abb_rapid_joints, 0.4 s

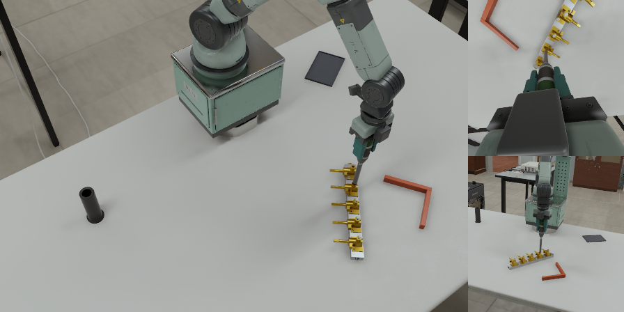R joints -18 35 -1 107 2 38 16, 447 109 202, 0 1 -100, 0 -100 -1, 32. Camera 962 -648 1276, -50 35 -79, 57 82 0
MoveAbsJ [-18.1,34.9,-1.2,107.4,1.6,37.7,15.8], vmax, fine, tool0;
g_MoveTo 31.8;

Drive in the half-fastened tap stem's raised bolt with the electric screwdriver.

MoveAbsJ [-18.5,33.6,-1.5,106.7,1.4,40.0,16.2], vmax, fine, tool0;
g_MoveTo 22.0;
